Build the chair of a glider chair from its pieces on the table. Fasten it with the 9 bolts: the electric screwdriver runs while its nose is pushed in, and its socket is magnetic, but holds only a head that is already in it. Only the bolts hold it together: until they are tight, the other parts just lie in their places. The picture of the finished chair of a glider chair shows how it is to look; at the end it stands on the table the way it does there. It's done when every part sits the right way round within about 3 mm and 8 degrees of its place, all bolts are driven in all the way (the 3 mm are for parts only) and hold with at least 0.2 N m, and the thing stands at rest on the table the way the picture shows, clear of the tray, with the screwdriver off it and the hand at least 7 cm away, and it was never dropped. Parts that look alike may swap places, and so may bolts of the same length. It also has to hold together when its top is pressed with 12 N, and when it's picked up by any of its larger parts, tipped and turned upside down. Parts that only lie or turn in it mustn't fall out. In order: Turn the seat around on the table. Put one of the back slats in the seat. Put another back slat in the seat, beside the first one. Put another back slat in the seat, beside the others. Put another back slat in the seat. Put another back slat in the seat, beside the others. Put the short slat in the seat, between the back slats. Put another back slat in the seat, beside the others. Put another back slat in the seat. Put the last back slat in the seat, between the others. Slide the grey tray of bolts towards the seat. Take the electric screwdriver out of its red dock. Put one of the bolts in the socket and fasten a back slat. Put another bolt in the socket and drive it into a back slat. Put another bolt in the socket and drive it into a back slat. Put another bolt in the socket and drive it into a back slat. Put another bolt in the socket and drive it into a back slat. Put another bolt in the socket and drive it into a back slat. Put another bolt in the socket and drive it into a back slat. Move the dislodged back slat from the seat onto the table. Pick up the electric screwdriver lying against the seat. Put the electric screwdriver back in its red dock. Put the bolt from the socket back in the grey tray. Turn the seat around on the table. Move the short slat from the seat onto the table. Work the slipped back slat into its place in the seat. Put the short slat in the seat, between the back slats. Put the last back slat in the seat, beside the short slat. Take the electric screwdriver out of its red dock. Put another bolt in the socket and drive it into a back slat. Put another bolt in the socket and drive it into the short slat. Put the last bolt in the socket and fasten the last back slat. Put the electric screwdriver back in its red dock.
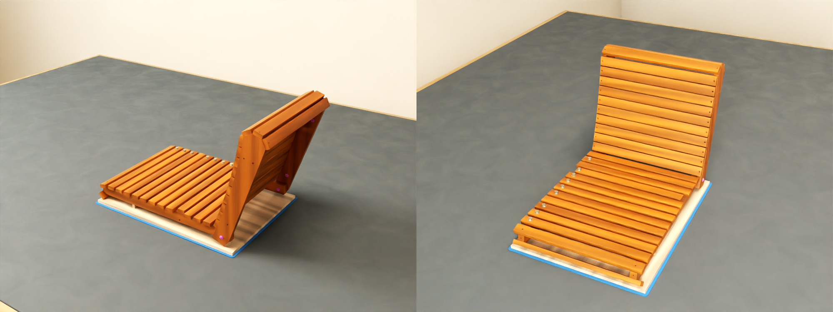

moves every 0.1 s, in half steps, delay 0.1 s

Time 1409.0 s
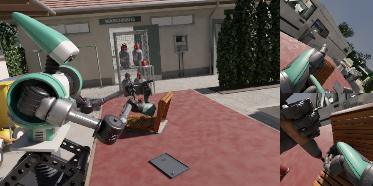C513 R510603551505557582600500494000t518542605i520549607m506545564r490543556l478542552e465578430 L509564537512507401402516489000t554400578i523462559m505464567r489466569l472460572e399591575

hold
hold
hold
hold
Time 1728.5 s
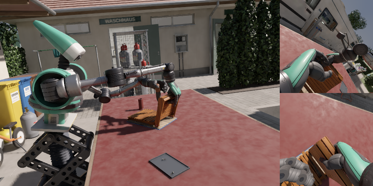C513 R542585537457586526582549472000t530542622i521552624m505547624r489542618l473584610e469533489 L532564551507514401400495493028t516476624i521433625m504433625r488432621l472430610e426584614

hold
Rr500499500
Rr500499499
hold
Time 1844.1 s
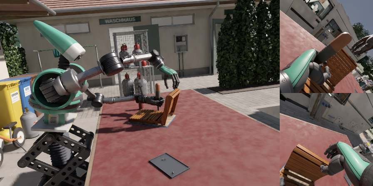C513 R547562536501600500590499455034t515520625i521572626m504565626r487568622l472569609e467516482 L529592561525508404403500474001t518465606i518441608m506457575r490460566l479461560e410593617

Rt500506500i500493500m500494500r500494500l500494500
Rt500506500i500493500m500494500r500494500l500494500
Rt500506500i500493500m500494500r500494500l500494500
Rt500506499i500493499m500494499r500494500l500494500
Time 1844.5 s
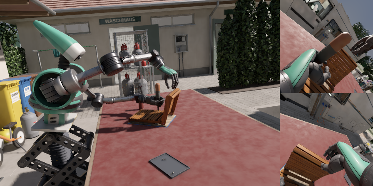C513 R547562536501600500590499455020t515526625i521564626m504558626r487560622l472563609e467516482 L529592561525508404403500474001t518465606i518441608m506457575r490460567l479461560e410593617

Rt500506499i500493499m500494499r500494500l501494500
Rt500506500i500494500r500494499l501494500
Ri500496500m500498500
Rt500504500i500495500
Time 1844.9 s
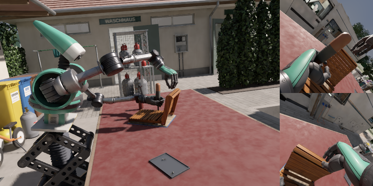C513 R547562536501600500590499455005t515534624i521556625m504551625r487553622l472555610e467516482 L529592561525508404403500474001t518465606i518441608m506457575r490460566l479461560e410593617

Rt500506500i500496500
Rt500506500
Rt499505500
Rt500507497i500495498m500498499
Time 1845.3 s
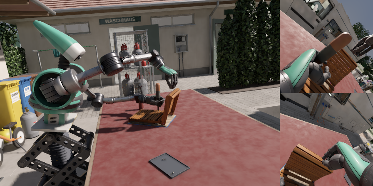C513 R547562536501600500590499455000t515539625i521552626m504551625r487551621l473553610e467516482 L529592561525508404403500474001t518465606i518441608m506457575r490460566l479461560e410593617

Rt502519491i499488495m501495497
Rt505532482i498481491m501491495
Rt507537476i497477487m501489494
Rt507531479i497481489
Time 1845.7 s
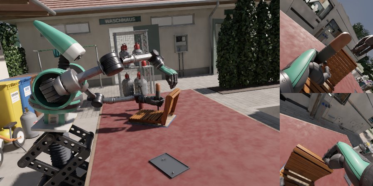C513 R547562536501600500590499455000t514550620i521546624m504548624r487551621l473553610e467516482 L529592561525508404403500474001t518465606i518441608m506457575r490460566l479461560e410593617

R488502500t506519487m500495497
R473504501501498498500t505507496i499491495
R452510500502496497500t505501500i500496498e499476454
R436514499503496492500t504495505i500501501m500502502
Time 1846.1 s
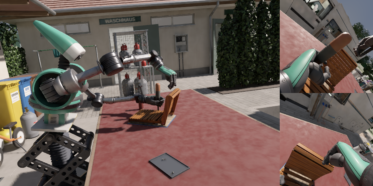C513 R544563536501600501590499456000t514575606i519531616m505539619r487551621l473553610e467515480 L529592561525508404403500474001t518465606i518441608m506457575r490460566l479461560e410593617

R419518500504494491500t504491508i501506504m500504503r500501501
R405528502504492491500t504494505i501506503m500503502r500501501
R400530506505492489500i500505503e492480450
R398536510506490487500t505500500i499505502m500501500
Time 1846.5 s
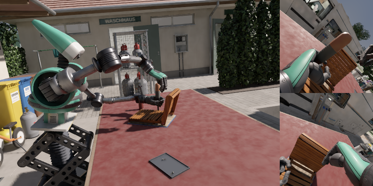C513 R530566536508600503591494460000t513570610i520529615m505540620r487551622l473553610e467510468 L529592561526508404403500474001t518465606i518441608m506457575r490460567l479461560e410592616

R400542514507488486500t505503498i500504503m500500499
R404548519509486482500t505503498i501501501e497496486
R429562528510482478500t506506495i500496497m500499499
R464574541511478472500t506505496m500499500
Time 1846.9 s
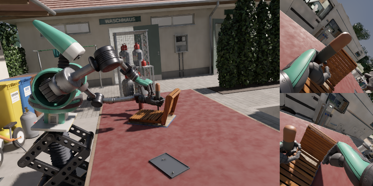C513 R511574539519598509593485466000t513571609i519534617m505540619r487551622l473553610e466508462 L529592561525508404403500474001t518465606i518441608m506457575r490460566l479461560e410593617

R507576548513478473500t506504497i500497498
R543566547511482476500i500499500e521560526
R566552541510486480500t505499502i500502503m500501501
R574544534508488484500t504494505i500506504m500503502e518576509
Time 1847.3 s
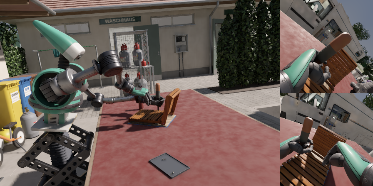C513 R510588548534592520593471478000t513574607i519529614m505539619r487550621l473553610e469516466 L529592561525508404403500474001t518465606i518441608m506457575r490460566l479461560e410593617

R570534529506490487500t504490508i501507505m500504503e514580500
R562536519504494491500t504490508i501507504m500504502e510578499
R544542512503496492500t503480512i502512506m500507504
R532540509t502484509i499506502m499507503
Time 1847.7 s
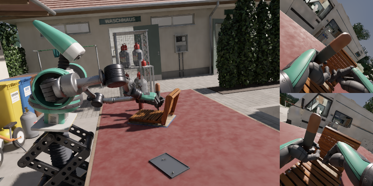C513 R524596554540588526592464483000t514568612i521539621m505541621r487551622l473553610e472531468 L529592561526508404403500474001t518465606i518441608m506457575r490460566l479461560e410593617

R516536505i500504501
R506530502501500498500t504506496i499492496m500501500
R500518500t507521485i498484491m501496498e501522498
Rt507525482i499484491m501494497
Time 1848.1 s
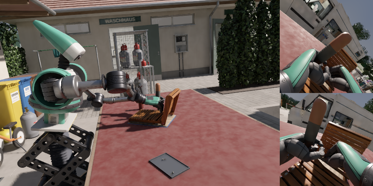C513 R528604556542587527591462483000t513557619i520543623m504545622r487551622l473553610e472537470 L529592561525508404403500475001t518465606i518441608m506457575r490460566l479461560e410593617

hold
Rt506512491
Rt506507495i499494496
Rt505499502i500502501m500501500
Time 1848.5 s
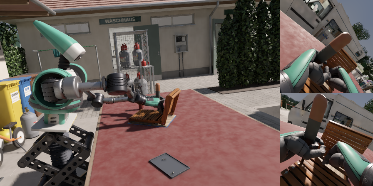C513 R528605556542587528591462483000t513574607i519530615m505540620r487551622l473553610e472539469 L529592561525508404403500475001t518465606i518441608m506457575r490460566l479461560e410593617

Rt504494505i500506504m500502501
R500500500t504496504i501504503
hold
hold
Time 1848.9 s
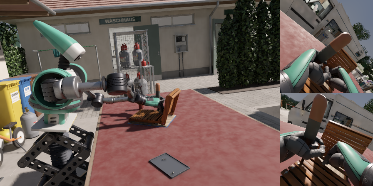C513 R528605556542587528591462483000t513572609i519532617m505540620r487551622l473553610e472539469 L529592561526508404403500474001t518465606i518441608m506457575r490460566l479461560e410593617

Rt505501500
Rt505500500
Ri499504502
Rt505499502i499505504
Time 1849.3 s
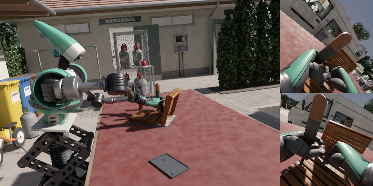C513 R528605556542587528591462483000t513572609i520528614m505540620r487551622l473553610e472539469 L529592561525508404403500474001t518465606i518441608m506457575r490460567l479461560e410593617

Rt505500500i500504502
Rt504498502i501504502
Rt503484510i501509504m499506503
Rt505500500i500502501m500501500
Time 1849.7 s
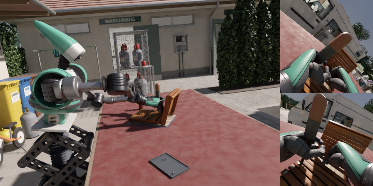C513 R528605556542587528591462483000t513571609i519531616m505540620r487551622l473553610e472539469 L529592561525508404403500474001t518465606i518441608m506457575r490460567l479461560e410593617

Rt506504497i499500500
Rt506509493i499494496m500499500
Rt506510493i499493496
Rt505505497i500496498
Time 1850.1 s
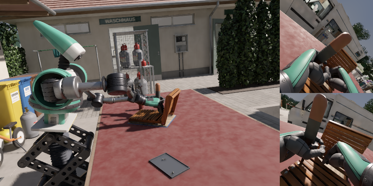C513 R528605556542587528591462483000t514571609i519534618m505541620r487551622l473553610e472539469 L529592561525508404403500474001t518465606i518441608m506457575r490460566l479461560e410593617

Rt504496503i500501501m500502501
Rt504489508i501505503m500504502
hold
Rt505497503i501501501m500501501
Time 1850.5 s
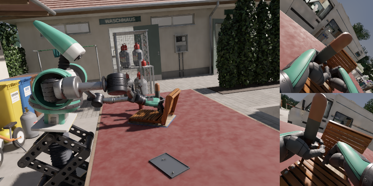C513 R528605556542587528591462483000t513571609i519534618m505541620r487550622l473553610e472539469 L529592561525508404403500474001t518465606i518441608m506457575r490460567l479461560e410593617

Rt505504497i499496497m501500500
Rt505506496i499493496m500499500
Rt506507495i500492495
Rt505510493i499492495m500498499
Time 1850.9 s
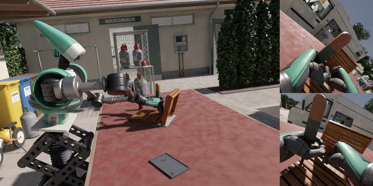C513 R528605556542587528591462483000t514569611i520536619m505541620r487551622l473553610e472539469 L529592561525508404403500474001t518465606i518441608m506457575r490460566l479461560e410593617

Rt505502499i500497498m500501500
Rt505499502i500501501m500502501
Rt505499501i500501501m500501501
Ri500503502
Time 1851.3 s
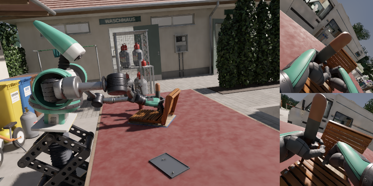C513 R528605556542587528591462483000t513573609i519530615m505540620r487551622l473553610e472539469 L529592561526508404403500474001t518465606i518441608m506457575r490460567l479461560e410593617

Rt505496503i501504503m500502501
hold
hold
Ri499504502
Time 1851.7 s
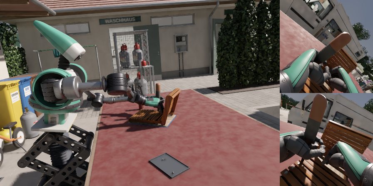C513 R528605556542587528591462483000t513570610i520531617m505540620r487551622l473553610e472539469 L529592561525508404403500475001t518465606i518441608m506457575r490460566l479461560e410593617

Rt504497502i499507503m500503501
Rt504499501i499506503m500502501
Rt505503499i500505503m500501501
Rt506507495i500499500m500499500
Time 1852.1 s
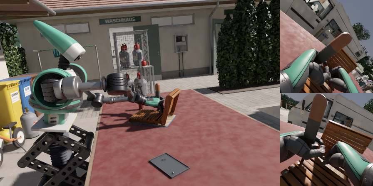C513 R528605556542587528591462483000t513569611i519531616m505541620r487551622l473553610e472539469 L529592561525508404403500474001t518465606i518441608m506457575r490460566l479461560e410593617

Rt506507495
Rt505502499i500498499m500500499
Rt504495504i500502501m500502501
Rt504493506i501504503m500503502
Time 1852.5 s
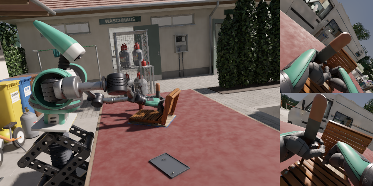C513 R528605556542587528591462483000t513573608i519532617m505540620r487551622l473553610e472539469 L529592561525508404403500474001t518465606i518441608m506457575r490460567l479461560e410593617

Rt505498502i501502501m500502501
Rt503481511i502510505m500507504
Rt502481510i500508503 Lm500500499
Rt505503498i499495497m500501501
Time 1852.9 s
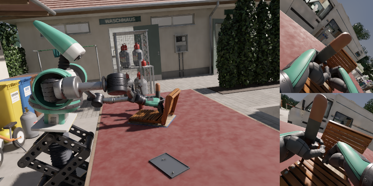C513 R528605556542587528591462483000t513569612i520538620m505541620r487551622l473553610e472539469 L529592561525508404403500474001t518465606i518441608m506457575r490460566l479461560e410593617

Rt505510493i498488494m500499500
Rt506517487i498485491m500497498
Rt505509494i499492495m500498499
Rt504497502i500499499m500502501
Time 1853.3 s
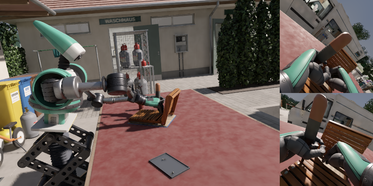C513 R528605556542587528591462483000t513569611i520537620m504541620r487551622l473553610e472539469 L529592561525508404403500475001t518465606i518441608m506457574r490460566l479461560e410593617

Rt504496504i500502501m500502501
Rt505498502i500501501m500501500
Rt505503499i500498499m500499500
Rt505505497i500496498
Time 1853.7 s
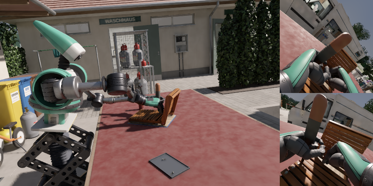C513 R528605556542587528591462483000t513570611i520536619m505541620r487551622l473553610e472539469 L529592561525508404403500474001t518465606i518441608m506457574r490460567l479461560e410593617

Rt506503498m500500501
Rt505495503i500501500m500502501
Rt505493505i500504502m500503501
Rt505496503i500504502m500502501
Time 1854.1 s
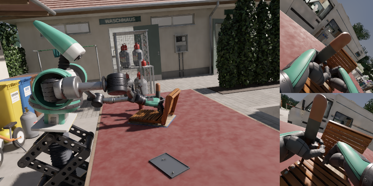C513 R528605556542587528591462483000t513571610i520532616m504541621r487550622l473553610e472539469 L529592561525508404403500474001t518465606i518441608m506457574r490460567l479461560e410593617

Rt506505497i499500500m500499500
Rt506508494i499497498m500499499
Rt506506496i499497499
Rt505499501i500501501m500501500
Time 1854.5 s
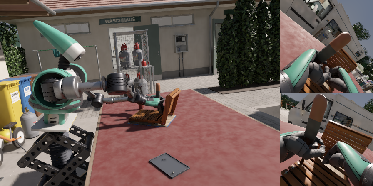C513 R528605556542587528591462483000t512571610i519533617m504541620r487550622l473553610e472539469 L529592561525508404403500474001t518465606i518441608m506457574r490460567l479461560e410593617

Rm500502501
Rt505494505i501503502m500502502
Rt506501500i500499500m500500501
Rt505503498i500497498
